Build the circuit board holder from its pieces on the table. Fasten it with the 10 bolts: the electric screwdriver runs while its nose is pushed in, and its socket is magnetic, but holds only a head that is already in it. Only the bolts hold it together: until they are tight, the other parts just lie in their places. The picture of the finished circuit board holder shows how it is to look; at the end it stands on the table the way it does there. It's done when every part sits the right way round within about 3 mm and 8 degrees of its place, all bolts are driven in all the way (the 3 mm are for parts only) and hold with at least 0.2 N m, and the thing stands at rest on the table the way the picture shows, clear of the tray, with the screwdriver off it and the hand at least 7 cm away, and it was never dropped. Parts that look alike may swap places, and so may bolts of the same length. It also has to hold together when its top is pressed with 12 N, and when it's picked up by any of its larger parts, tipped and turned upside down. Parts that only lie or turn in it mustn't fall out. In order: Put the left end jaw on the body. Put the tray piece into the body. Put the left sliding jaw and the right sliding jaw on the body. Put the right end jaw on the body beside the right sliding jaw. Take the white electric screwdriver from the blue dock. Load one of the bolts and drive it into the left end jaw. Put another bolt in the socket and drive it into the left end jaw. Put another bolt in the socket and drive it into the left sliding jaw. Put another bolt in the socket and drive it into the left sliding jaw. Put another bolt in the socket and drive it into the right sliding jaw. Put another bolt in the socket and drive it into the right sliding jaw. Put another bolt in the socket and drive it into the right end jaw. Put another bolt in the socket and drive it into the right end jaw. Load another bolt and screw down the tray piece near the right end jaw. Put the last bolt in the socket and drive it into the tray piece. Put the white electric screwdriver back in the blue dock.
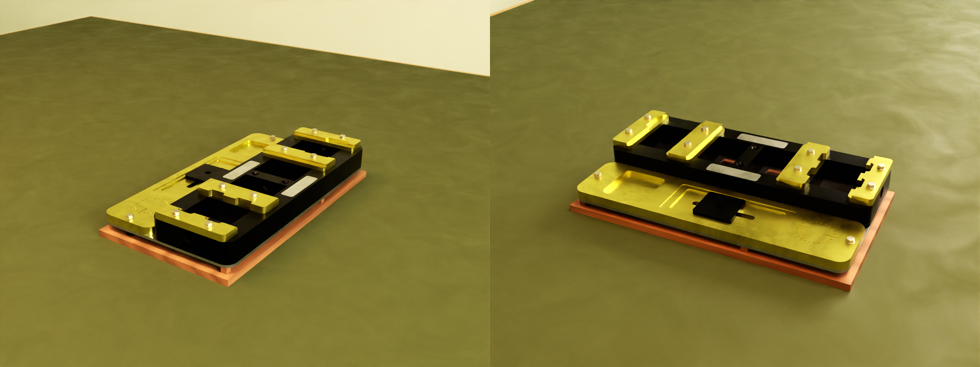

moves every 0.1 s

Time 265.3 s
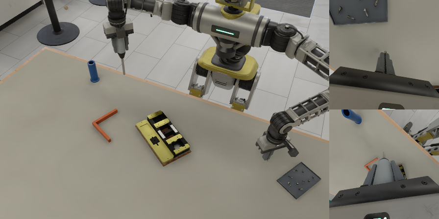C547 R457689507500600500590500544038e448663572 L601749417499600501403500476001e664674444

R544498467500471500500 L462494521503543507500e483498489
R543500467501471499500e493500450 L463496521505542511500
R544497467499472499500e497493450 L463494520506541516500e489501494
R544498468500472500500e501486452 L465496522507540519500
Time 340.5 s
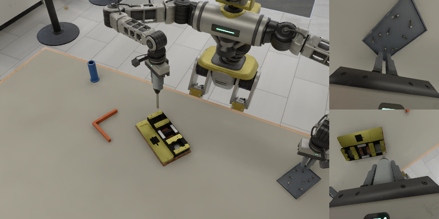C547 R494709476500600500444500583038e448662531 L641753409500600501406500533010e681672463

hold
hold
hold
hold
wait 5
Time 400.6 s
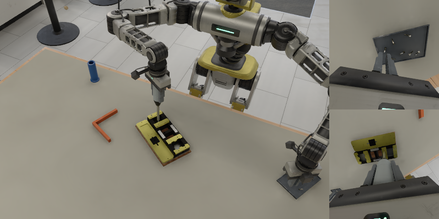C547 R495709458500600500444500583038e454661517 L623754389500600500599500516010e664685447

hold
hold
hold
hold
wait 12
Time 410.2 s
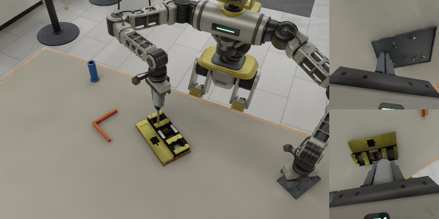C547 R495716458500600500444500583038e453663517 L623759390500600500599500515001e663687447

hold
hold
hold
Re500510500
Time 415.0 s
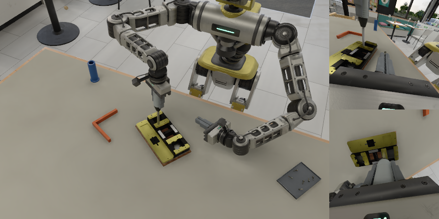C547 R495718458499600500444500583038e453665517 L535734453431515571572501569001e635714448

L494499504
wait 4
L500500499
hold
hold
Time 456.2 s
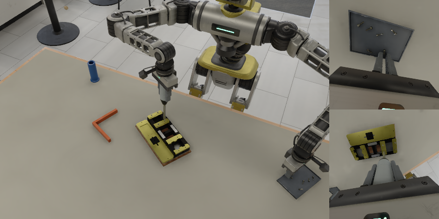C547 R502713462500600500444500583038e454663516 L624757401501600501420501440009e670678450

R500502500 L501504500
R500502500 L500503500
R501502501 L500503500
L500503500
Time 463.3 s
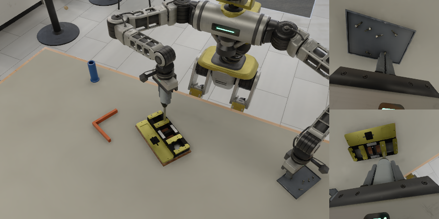C547 R502716463500600500444500583038e454665516 L625759401500600500420500440001e670679450

hold
Re500509500
R500505500 Le500498499
R500506500
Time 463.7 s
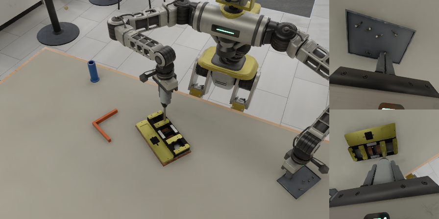C547 R502717463500600500444500583038e454667516 L625759401500600500420500440001e670679450

hold
hold
hold
R500506500
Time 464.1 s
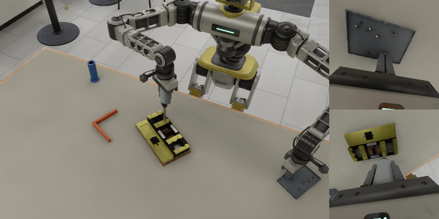C547 R502717463500600500444500583038e454667516 L625759401500600500420500440001e670678450

hold
hold
hold
hold
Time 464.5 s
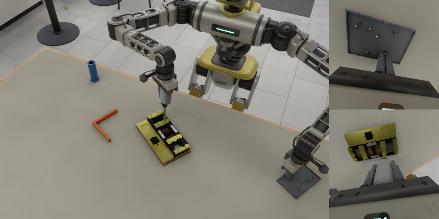C547 R502717463500600500444500583038e454667516 L625759401500600500420500440001e670678450

hold
R500506500
hold
hold
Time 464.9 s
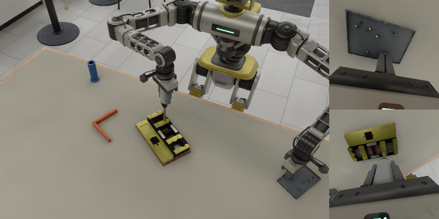C547 R502717463500600500444500583038e454667516 L625759401500600500420500440001e670678450

hold
hold
hold
R500506500
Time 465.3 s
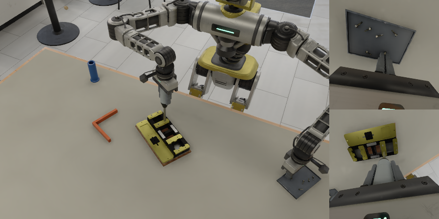C547 R502717463500600500444500583038e454667516 L625759401500600500420500440001e670678450

hold
hold
L500500500
L500496501
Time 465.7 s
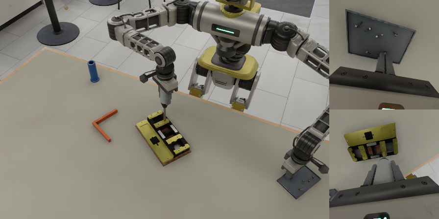C547 R502717463500600500444500583038e454667516 L625759401500600500420501440001e670678450

L499490501500501500500
L496486502500505500500
L488486506500512500500
L480487511500520500500
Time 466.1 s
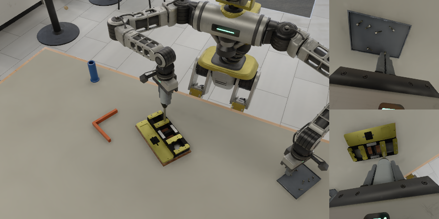C547 R502717463500600500444500583038e454667516 L622754402500600500415500447001e671677450

R499506500 L471490517501529500500
L464492520501535501500
L460494522501539504500
L458495524503540507500
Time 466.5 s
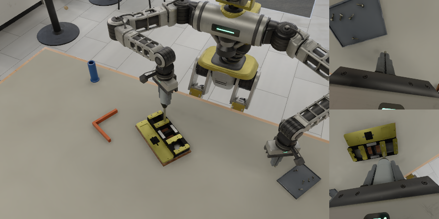C547 R502718463500600500444500583038e454667516 L607750411498600501400498496001e667678447

L458495525506539511500
L459494524508538514500
L460494524508537518500
L460494524508535522500e490505494
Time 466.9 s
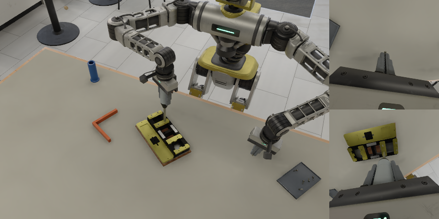C547 R502718463500600500444500583038e454667516 L589748421482597517417476550001e662680444

R500506500 L460493524508533525500
L461492523506532527500
L462492523504531529500
L462491523502529531500
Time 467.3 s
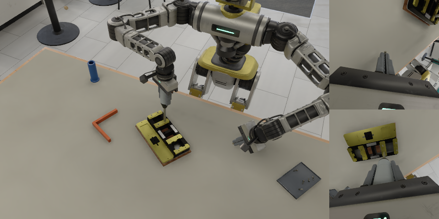C547 R502718463500600500444500583038e454668516 L572744432459582540466446577001e657685442

L462491523500527533500
L462491523499525535500
L462491522497522536500
L463490522496520538500
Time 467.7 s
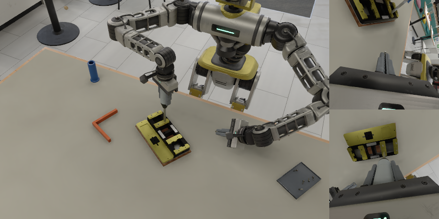C547 R502718463500600500443500582038e454668516 L555740442441556558527446580001e650696442

L463490522495517539500
L464491521494514538500
L468491519494510535500
L474492516495507530500
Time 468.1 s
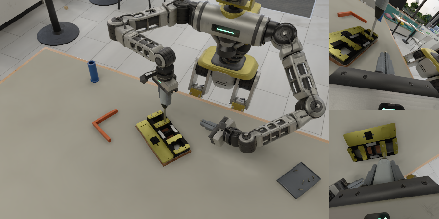C547 R502718463500600500444500583038e454668516 L539736451432525568566480573001e640710446

L482495511496505522500
L488497506497503513500
L494498502499501506500
L498500501
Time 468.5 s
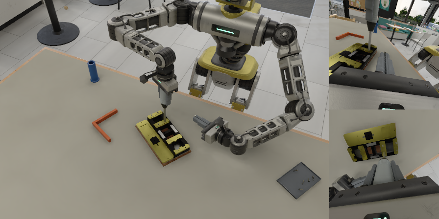C547 R502718463500600500444500583038e454668516 L533734454431512571572500570001e634715448

hold
hold
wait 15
R500504500
R500501500
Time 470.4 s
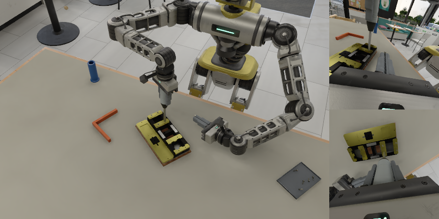C547 R502718463500600500444500583038e454668516 L533734454431512571572499570001e634715448

R500497500
R500493500
R502486499
R506475499
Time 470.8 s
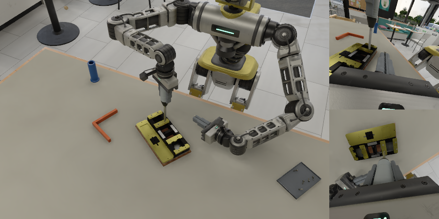C547 R503713462500600500444500583038e454666516 L533734454431512571572499570001e634715448

R510468497
R514463495
R520461494
R526463493e517475480
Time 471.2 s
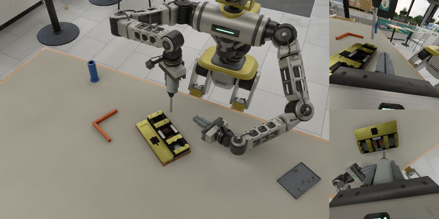C547 R510697460500600500444500583038e458659510 L533734454431512571572499570001e634715448

R533470491e521470479
R538479489
R539488489
R536495489
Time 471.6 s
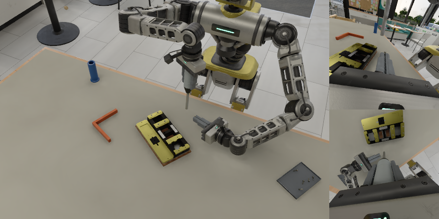C547 R526690456500600500444500583038e469649500 L533734454431512571572499570001e634715448

R527498491
R518499494
R509499497
hold
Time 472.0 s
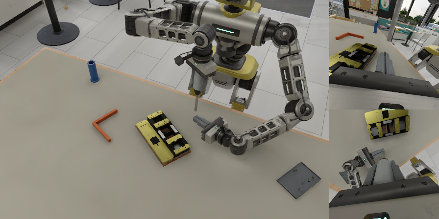C547 R533689454500600500444500583038e475648495 L533734454431512571572499570001e634715448

hold
hold
hold
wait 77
R500501500
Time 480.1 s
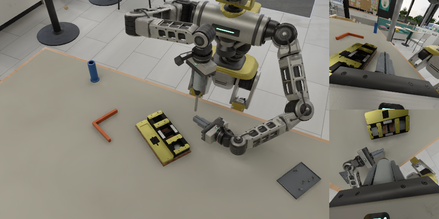C547 R533690454500600500444500583038e475648495 L533734454431512571572499570001e634715448

R500504500
R500507501
R500509501
R500510500
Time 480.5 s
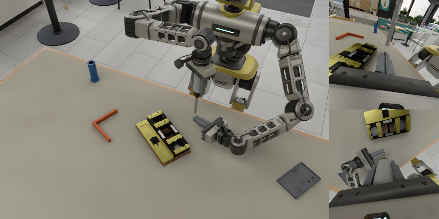C547 R533693454500600500444500583038e475650495 L533734454431512571572499570001e634715448

R500509500
R500507500e499500501
R500505500
R501503500
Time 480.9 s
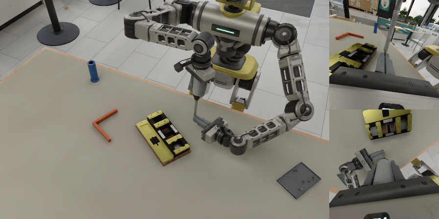C547 R533697454500600500444500583038e474651495 L533734454431512571572499570001e634715448

R501503501
R500503501
R500503500 L500498500
R500504500 L500497500500500501500
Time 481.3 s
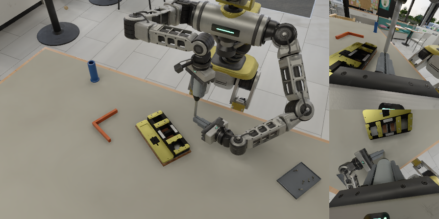C547 R533698454500600500444500583038e474652495 L533734454431513571571499570001e634715448

R500505500 L500497500
R500505500
R500505500
R500505500
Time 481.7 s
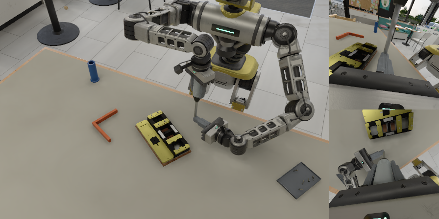C547 R533699454501600500444501583038e474652495 L533734454431513571571500570000e634715448

R499505500
hold
hold
R499502500
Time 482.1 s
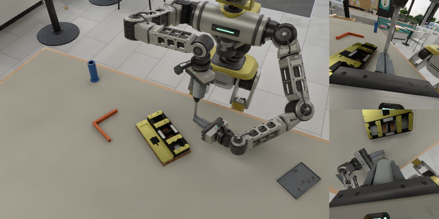C547 R533699454501600500443500582038e474653495 L533734454431513571572500570002e634715448

hold
R500501500
R500500500
hold
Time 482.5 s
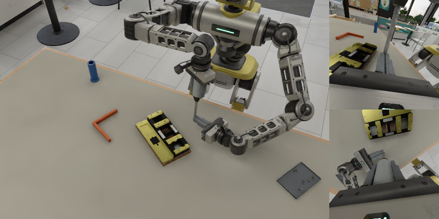C547 R533698454500600500443500582038e474652494 L533734454431513571572500570001e634715448

R500501500
hold
hold
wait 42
L500499500500500500515
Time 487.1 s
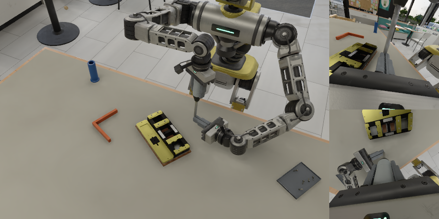C547 R533698454500600500444500583038e474652494 L533734454431513571571500570001e634715448

L500499500500500500508
hold
hold
hold
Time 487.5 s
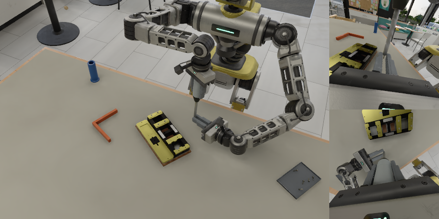C547 R533699454500600500444500583038e474652494 L533734454431513571571500570010e634715448

R500497500 L502501499
R499496500 L503501498
R499493500 L506501495
R499491500 L509502492
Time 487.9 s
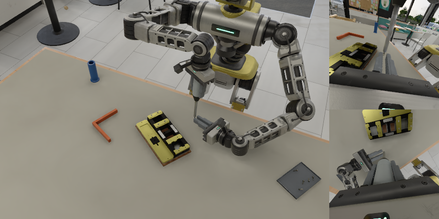C547 R533697454500600500444500583038e474652495 L535734452431513571571500570009e635714448

R498491498 L515502488497501500500
R494493496 L521503484493501499500
R487498492 L528504480487502498500
R480504487 L535505478483503497500
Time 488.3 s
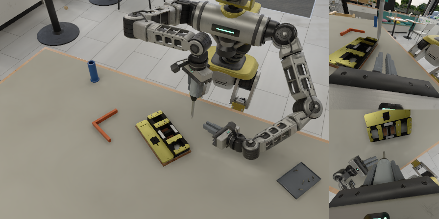C547 R529696451500600500444500583038e473651495 L546735445433524570573508568009e640711447

R472511481 L541506475480504496500
R468515477 L545507473478505496500
R467518478 L546507472477506496500e525475497
R469518479 L546507473477507495500
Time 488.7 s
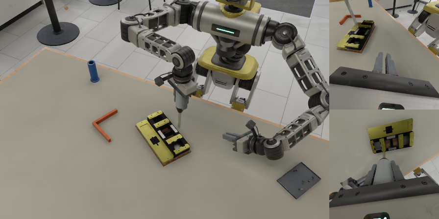C547 R515703441500600500444500583038e470656497 L566738433440551562579524556009e651701446

R475516483 L546507473478508494500
R482513488 L547506472479508494500
R490509494 L547506471479509494500
R496506497 L546505471479510493500
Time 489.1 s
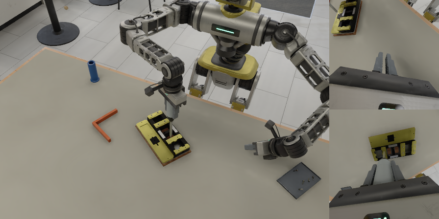C547 R509709437500600500444500583038e469659497 L587741421454574548588531536009e660693447

L547505472480511492500
L548505471481511492500
L548506471481512491500
L547506471481512491500
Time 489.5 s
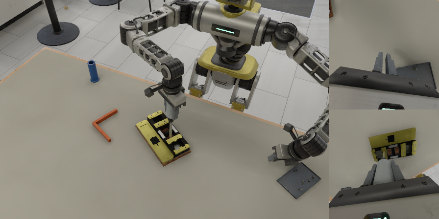C547 R508710436500600500444500583038e469660497 L608744409472591530596526511009e666687449

L547504471482513490500
L547504471483513489500
L544509473484512489500
L538513476486512490500
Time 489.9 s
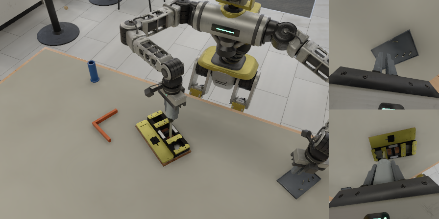C547 R508710436500600500444500583038e469660497 L628747397491599510599511487009e670683451

L529515482489510491500
L520516488492507493500
L511513493495504496500
L504509497
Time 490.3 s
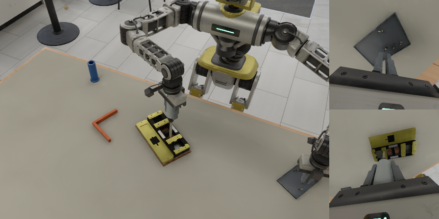C547 R508710436500600500444500583038e469660497 L636753392500600501597500477009e671683453

L501505500499500499500
hold
hold
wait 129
R501501500 L500501500
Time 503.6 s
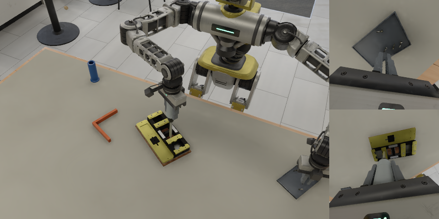C547 R508710436500600500444500583038e469660497 L636754392501600500597499478009e671683453

R501503501 L500502500500501500500
R501504501 L500505501
R501505500 L500506502
R501505500 L501507502500501500500
